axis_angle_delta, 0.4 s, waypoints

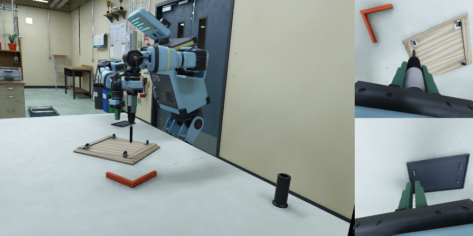R 367 -74 52, 0 5 -100, -82 -57 -3, 7. L 531 520 225, -1 0 -100, 0 -100 0, 31. Base. Camera 966 1506 419, -55 -81 -20, -83 55 6

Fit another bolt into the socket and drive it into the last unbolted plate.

right position: -0.3 -0.6 -1.2; rotation: -0.50 0.01 -0.87 5.3; gripper: 0.9
left position: 0.3 1.7 -1.0; rotation: 0.71 0.05 0.71 0.5; gripper: 0.0
base: 0.0 0.0 0.0
